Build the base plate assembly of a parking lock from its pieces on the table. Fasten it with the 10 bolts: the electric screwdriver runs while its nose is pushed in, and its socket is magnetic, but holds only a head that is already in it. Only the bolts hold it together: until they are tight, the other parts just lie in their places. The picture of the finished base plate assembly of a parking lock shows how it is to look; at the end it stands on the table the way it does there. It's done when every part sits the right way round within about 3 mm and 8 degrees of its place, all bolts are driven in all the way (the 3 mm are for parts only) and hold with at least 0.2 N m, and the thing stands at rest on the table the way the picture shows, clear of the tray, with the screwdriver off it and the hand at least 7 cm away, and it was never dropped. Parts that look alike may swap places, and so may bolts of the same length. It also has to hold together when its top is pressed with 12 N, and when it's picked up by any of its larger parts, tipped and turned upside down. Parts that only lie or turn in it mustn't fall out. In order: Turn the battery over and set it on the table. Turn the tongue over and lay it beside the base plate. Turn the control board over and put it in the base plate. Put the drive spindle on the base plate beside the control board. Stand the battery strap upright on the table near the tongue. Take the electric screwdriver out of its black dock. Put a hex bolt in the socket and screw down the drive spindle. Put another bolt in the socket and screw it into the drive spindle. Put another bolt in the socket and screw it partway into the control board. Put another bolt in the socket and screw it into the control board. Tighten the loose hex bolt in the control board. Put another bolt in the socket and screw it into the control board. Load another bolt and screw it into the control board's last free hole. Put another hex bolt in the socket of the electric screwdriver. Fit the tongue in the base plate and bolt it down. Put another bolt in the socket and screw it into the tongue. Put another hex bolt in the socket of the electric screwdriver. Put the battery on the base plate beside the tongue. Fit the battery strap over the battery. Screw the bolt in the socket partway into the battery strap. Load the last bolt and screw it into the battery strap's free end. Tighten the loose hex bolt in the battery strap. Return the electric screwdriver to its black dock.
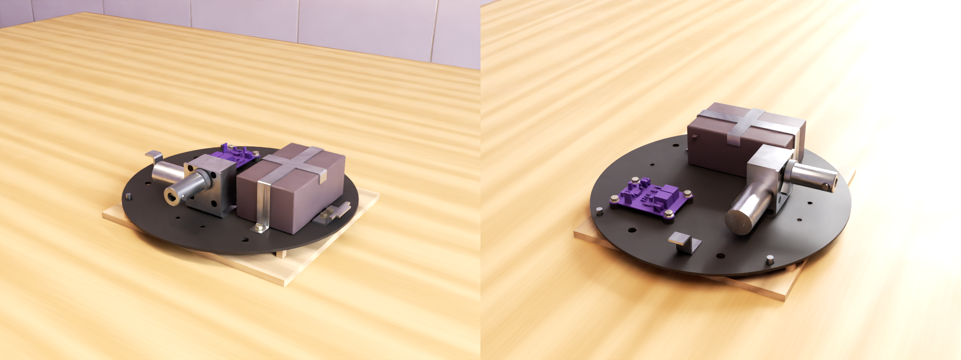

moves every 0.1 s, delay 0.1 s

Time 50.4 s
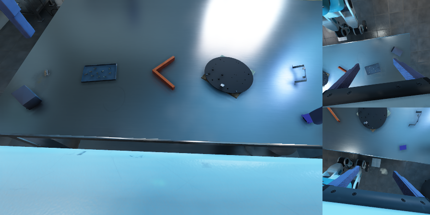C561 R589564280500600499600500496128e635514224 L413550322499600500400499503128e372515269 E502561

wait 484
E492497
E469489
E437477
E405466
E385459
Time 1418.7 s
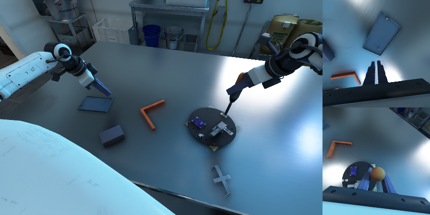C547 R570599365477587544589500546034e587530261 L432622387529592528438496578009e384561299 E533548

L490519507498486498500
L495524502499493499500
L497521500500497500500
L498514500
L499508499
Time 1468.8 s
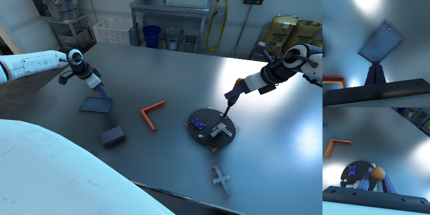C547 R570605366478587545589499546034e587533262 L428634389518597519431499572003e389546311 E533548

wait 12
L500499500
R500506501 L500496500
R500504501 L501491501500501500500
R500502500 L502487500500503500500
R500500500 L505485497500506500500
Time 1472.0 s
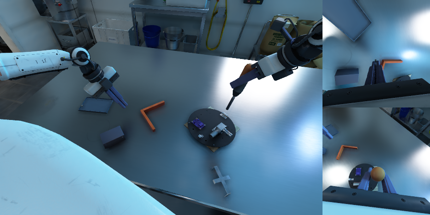C547 R568588361471584546586502550034e593524257 L458625367542591502563469571003e386542308 E533548

R487501477505492508500 L520500484510528495500
R486502478505491508500 L520499485511528494500
R486502479505491508500 L521499485511527494500
R487501478505492508500 L520499485511527493500
R489500478505492508500 L519499485512527493500
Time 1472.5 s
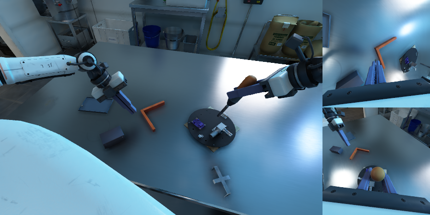C547 R561589349452573548577508564034e606529244 L470624358550586495585452521003e387544308 E533547

R489501476506492509500 L519499485512526493500
R489503476506492509500 L521499484512526492500
R488503477506493508500 L522500484513526491500
R487503477506493508500 L520499485514525491500
R488502478506492508500 L519497485514525491500
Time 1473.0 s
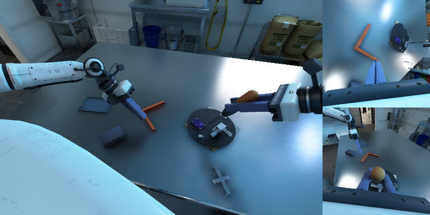C547 R554590336435559548565512575034e615539232 L482624350558580487573441466003e388548309 E533547

R488501478507493508500 L520497484514525491500
R487502477507493508500 L520498484515524491500
R488502476507493508500 L520499484515523490500e504505503
R488502476507493508500 L520500484515523489500
R489502477507494508500 L519499485516523489500
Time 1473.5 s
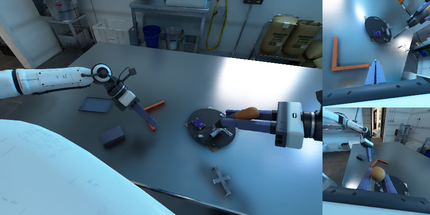C547 R548592323421541545553510584034e618552222 L494622341565574481536448423003e390552311 E533547

R489501479506494508500 L520498484516523489500
R490502483505495507500 L521498484517523488500
R490504488504497505500 L520499484517522488500
R491506494503498503500 L519500485517520488500
R491507499 L518502485516519488500
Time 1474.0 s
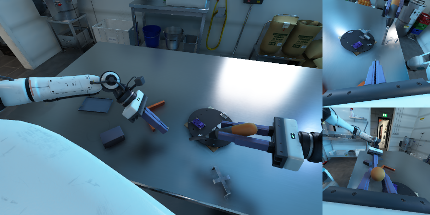C547 R542593314413527541544507589034e617562214 L505621331570566474489474404003e394558312 E533548

R492507502 L517505486514517489500
R493506503 L515509489511513492500
R495505502 L513513491508509495500
R496504501 L512514493504504497500
R497502500 L510512495502501499500
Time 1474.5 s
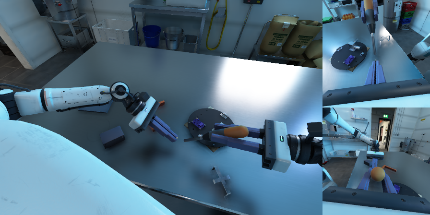C547 R538597315413526541544506590034e616565216 L514626325573561469462499408003e398566312 E533548

L507508497
L505504499
hold
hold
hold
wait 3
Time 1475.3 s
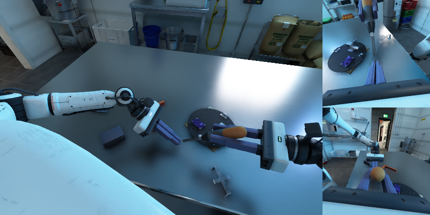C547 R538597315413526541544507590034e615566216 L517629324573561470462500408003e401569312 E533548

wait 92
R500500500
R500503500
R500505501
R499506501
R498506501
R497505501
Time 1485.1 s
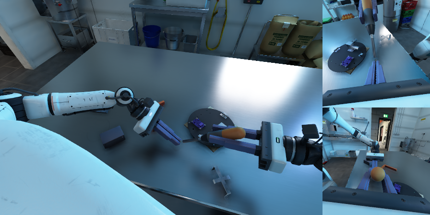C547 R537600316413526541544507590034e615567217 L517629324573561470462500408003e401569312 E533547

R497504502
R497504502 L500500499500500500509
R497505502 L501499499
R497504501 L501498499499500499509
R497504501
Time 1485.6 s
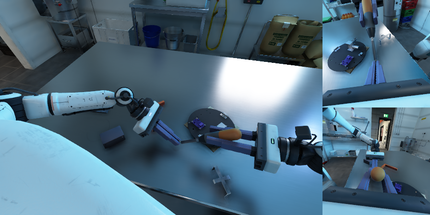C547 R536602316412526540543507590034e613568218 L516629324573562470462500407003e401569312 E533548

L502498498500501499500
hold
R499501500
R499500500
R501498499
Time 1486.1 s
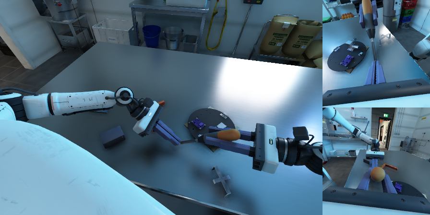C547 R536603316412526541544507590034e613569218 L516629324572562470462500408003e401569312 E533547

R502495498
R504492498
R504489498 L500500500
R503489499
R502493499
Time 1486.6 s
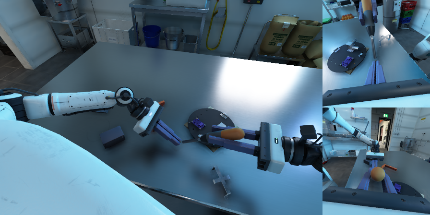C547 R537600315413526541544507590034e615567217 L517629323573561469461500408003e401570312 E533548

R502496500 L500499500
L500500500
R500499500
hold
hold
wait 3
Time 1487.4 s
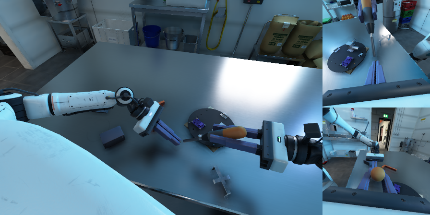C547 R538598315413526541544507590034e615566216 L517629323573561469461500408003e401570312 E533548

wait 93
R500500500
R499501500
R497502500
R495503501
R494504502 L500499500
R495504502
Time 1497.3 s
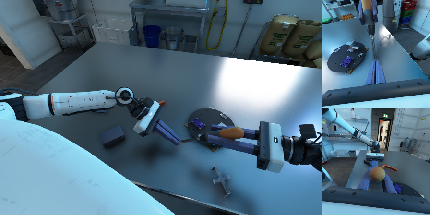C547 R536600316413526541544507590034e615567217 L517629323573561469461500408003e401570312 E533547

R495504502
R495504502
R495505502
R495505501
R495504501
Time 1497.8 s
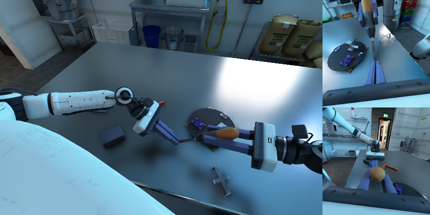C547 R534602317412526541544507590034e613568218 L516630324572562470461500408003e401569312 E533547

hold
hold
R498502500 L504496498499500498509
hold
R500500499
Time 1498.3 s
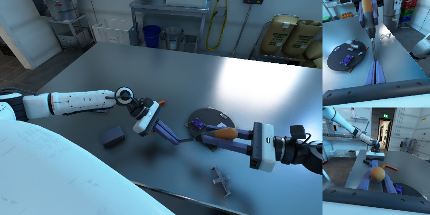C547 R534602317412526541544506590034e613569219 L516630324572562470462499408003e401569312 E533547

R502498499
R502498499
R502499499
hold
hold
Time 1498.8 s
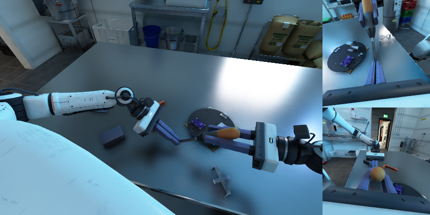C547 R535601317412526541544507590034e614568218 L517629324573561469462500408003e401570312 E533548

hold
hold
R500500500
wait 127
L500499500500500499514
L500499500500500500507
hold
hold
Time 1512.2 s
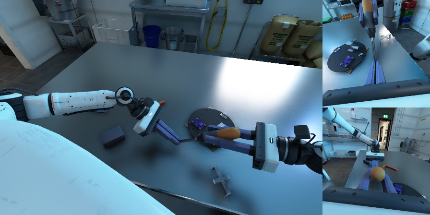C547 R535601317412525541544507590034e614568218 L517629324573562470462500408003e401570312 E533548

L500500499500500499500
hold
hold
R502496500 L499500500
R504494499
